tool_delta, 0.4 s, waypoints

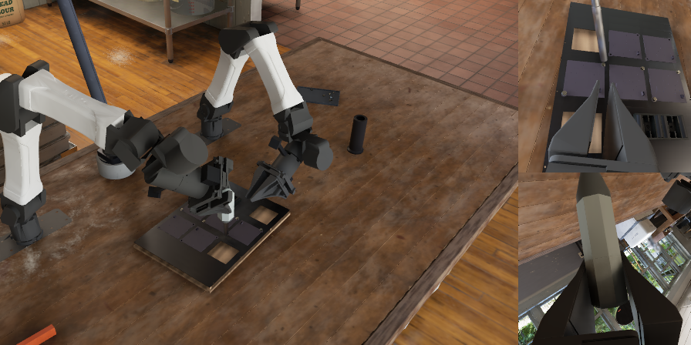R -40 693 818, 78 55 30, -1 -47 88, 34. L 11 797 968, -57 50 -65, -76 0 66, 12. Camera 883, 2 60 80, 100 -4 0

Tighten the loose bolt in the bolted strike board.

R488507492500500500490 L500500500500500500500
